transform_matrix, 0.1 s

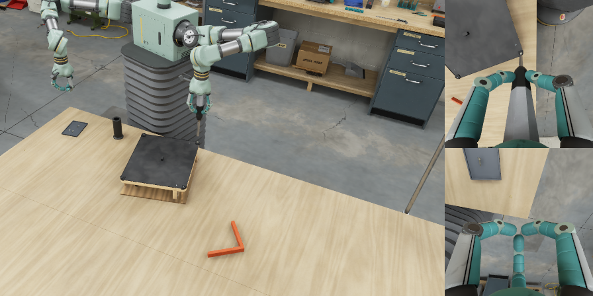R 430 -262 133, 0 -1 -100, -4 -100 1, 10, tips 0 -13 133, 11 6 133, -11 6 132. L 266 433 263, 2 -2 -100, -77 -64 0, 22, tips 0 20 145, 12 -8 146, -19 -12 146. Base. Camera 1358 1321 1162, -65 -45 -61, -61 79 8
right matrix: 0.999 -0.039 -0.004 0.430 -0.039 -0.999 -0.007 -0.262 -0.004 0.007 -1.000 0.133; gripper: 0.010; thumb: 0.000 -0.013 0.133; index: 0.011 0.006 0.133; middle: -0.011 0.006 0.132
left matrix: 0.638 -0.769 0.017 0.266 -0.769 -0.639 -0.018 0.433 0.025 -0.002 -1.000 0.263; gripper: 0.022; thumb: 0.000 0.020 0.145; index: 0.012 -0.008 0.146; middle: -0.019 -0.012 0.146
base: 0.000 0.000 0.000

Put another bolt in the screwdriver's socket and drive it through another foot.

right matrix: 0.995 -0.101 0.000 0.450 -0.101 -0.995 0.002 -0.206 0.000 -0.002 -1.000 0.095; gripper: 0.009; index: 0.011 0.006 0.132; middle: -0.011 0.006 0.133
left matrix: 0.638 -0.770 0.017 0.266 -0.770 -0.638 -0.018 0.433 0.025 -0.002 -1.000 0.264; gripper: 0.007; thumb: 0.001 0.005 0.138; index: -0.013 -0.001 0.131; middle: 0.008 0.003 0.127
